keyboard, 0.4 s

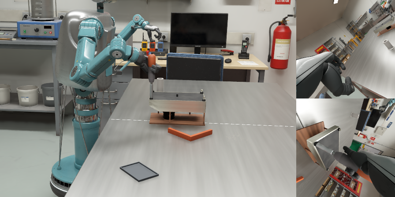R 68 330 1615, 83 43 -35, 34 11 94, 0, tips 65 97 79, 21 31 72, 5 31 70. L 65 311 2617, 33 91 -27, -70 43 57, 15, tips 17 -25 106, 17 -68 108, 7 -44 74. Base. Camera 1323, 0 26 96, 100 -2 0

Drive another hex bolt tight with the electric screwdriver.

R> d4 r33
